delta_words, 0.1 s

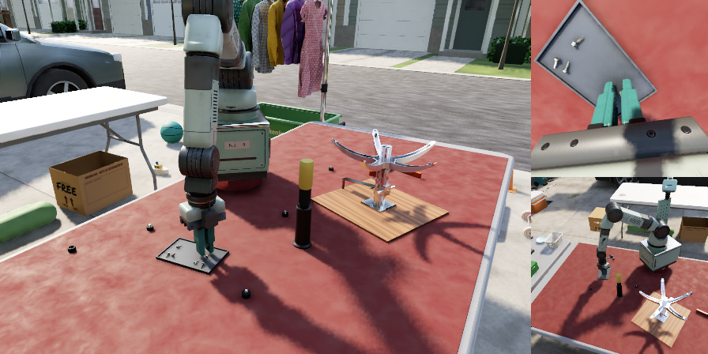R -140 521 776, 0 100 0, 82 0 58, 12. Camera 548, 0 40 92, 100 -1 0

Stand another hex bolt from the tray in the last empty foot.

R down 4 tipaway 0
